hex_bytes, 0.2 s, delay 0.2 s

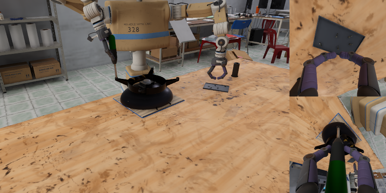R -161 297 1102, 38 92 -6, 14 0 99, 29, tips 0 -23 146, 0 23 147. L 445 494 1267, 0 100 0, -100 0 -2, 6, tips 0 12 130, 0 -11 130. Base. Camera 542, 0 43 90, 100 0 0

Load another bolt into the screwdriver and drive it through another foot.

800800800800800800E22800800800800800800800800800800800800F48800800800800800800800800800
